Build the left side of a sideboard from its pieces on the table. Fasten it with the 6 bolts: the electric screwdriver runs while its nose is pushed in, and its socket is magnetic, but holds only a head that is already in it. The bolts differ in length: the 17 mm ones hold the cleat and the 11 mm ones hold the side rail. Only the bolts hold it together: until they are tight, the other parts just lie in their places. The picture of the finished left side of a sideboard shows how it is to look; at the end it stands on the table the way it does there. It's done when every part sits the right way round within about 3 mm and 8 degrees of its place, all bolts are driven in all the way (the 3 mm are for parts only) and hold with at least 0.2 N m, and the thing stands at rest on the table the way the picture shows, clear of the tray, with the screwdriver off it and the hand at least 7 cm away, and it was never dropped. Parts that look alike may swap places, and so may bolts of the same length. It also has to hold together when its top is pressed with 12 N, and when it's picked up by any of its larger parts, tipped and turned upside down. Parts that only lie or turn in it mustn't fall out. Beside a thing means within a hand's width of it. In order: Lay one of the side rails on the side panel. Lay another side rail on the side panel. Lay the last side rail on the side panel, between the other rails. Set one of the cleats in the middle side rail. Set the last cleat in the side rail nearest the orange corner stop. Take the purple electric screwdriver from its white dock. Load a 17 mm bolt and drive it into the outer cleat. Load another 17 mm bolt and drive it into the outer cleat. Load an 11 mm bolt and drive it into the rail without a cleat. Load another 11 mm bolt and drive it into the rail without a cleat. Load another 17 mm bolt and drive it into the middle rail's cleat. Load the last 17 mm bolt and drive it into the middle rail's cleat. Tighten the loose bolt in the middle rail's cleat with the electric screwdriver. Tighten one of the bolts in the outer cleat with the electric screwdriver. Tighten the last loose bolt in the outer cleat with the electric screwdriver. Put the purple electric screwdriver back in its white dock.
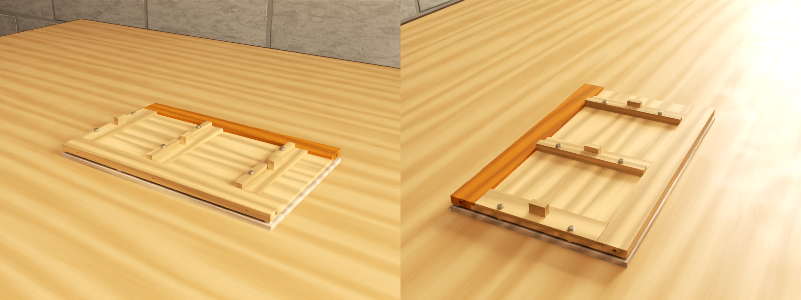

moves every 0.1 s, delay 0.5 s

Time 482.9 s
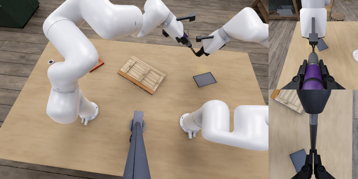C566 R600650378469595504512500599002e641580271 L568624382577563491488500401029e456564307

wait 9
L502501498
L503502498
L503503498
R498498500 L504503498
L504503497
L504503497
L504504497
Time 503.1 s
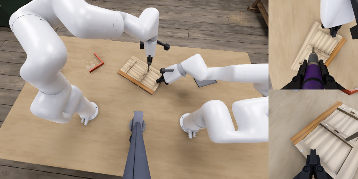C566 R538683346430571490485499599000e650596290 L522651371512599499488500401029e440557303

hold
hold
hold
hold
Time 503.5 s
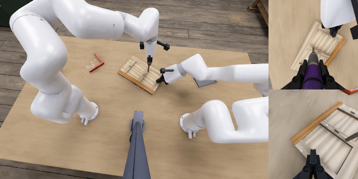C566 R538683346430571490485499599000e650596290 L522651371511599499488501401029e440557303

L498506499
hold
L497506499
hold
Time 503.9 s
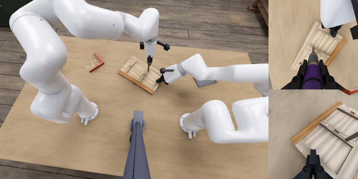C566 R538683346430571490485499599000e650596290 L522651371511599499488501401029e440557303

hold
hold
hold
hold
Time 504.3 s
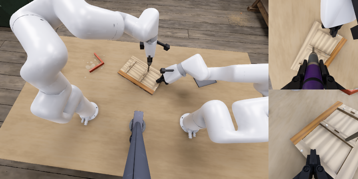C566 R538683346430571490485499599000e650596290 L521651371512599499488500401029e440557303

hold
hold
hold
hold
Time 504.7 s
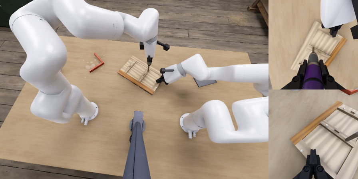C566 R538683346430571490485499599000e650596290 L521651371512599499488500401029e440557303

L498506499
hold
hold
hold
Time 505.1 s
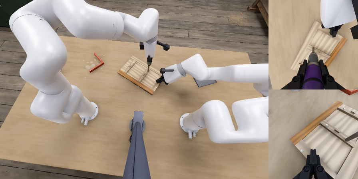C566 R538683346430571490485499599000e650596290 L521651371512599499488500401029e440557303

L498506498
hold
hold
L498506498
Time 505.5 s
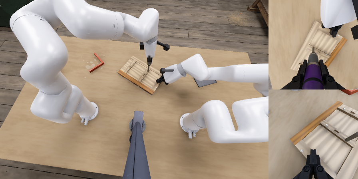C566 R538683346430571490485499599000e650596290 L521651371512599499488500401029e440557303

hold
hold
hold
L497506499
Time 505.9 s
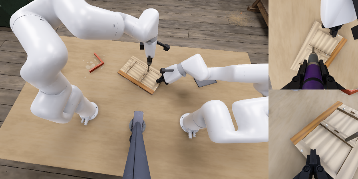C566 R538683346430571490485499599000e650596290 L522652371512599499488501401029e440557303

hold
hold
hold
L498506498
